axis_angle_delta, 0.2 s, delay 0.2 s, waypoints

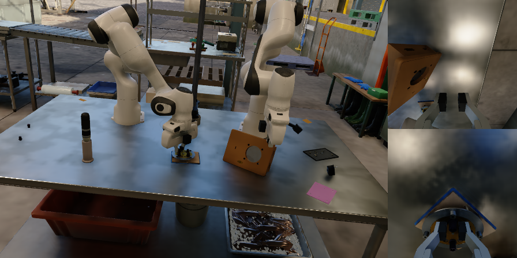R 401 -32 796, 0 0 -100, -77 64 0, 17. L 559 329 949, -1 0 -100, 100 0 -1, 17. Camera 1668 50 1460, -91 -2 -40, -6 99 9

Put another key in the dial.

right position: 0.0 0.0 1.2; rotation: 0.08 -0.07 0.99 0.6
left position: 0.0 0.0 0.0
